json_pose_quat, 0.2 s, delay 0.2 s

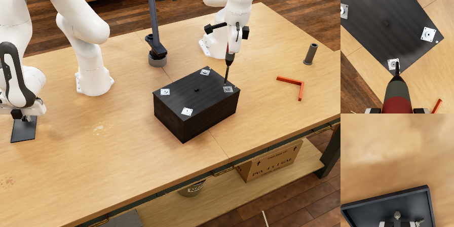R 165 -701 22, 5 -3 -100, 47 89 0, 7. L 465 111 342, -1 -3 -100, -86 51 0, 36. Camera 1279 -528 998, -64 30 -71, 43 91 0
{"right": {"position": [0.165, -0.701, 0.022], "rotation": [0.026, 0.240, 0.970, -0.007], "gripper": 0.007}, "left": {"position": [0.465, 0.111, 0.342], "rotation": [0.011, 0.497, -0.868, 0.009], "gripper": 0.036}}

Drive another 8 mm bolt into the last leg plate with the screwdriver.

{"right": {"position": [0.166, -0.702, 0.017], "rotation": [0.027, 0.239, 0.971, -0.007], "gripper": 0.008}, "left": {"position": [0.465, 0.111, 0.343], "gripper": 0.000}}
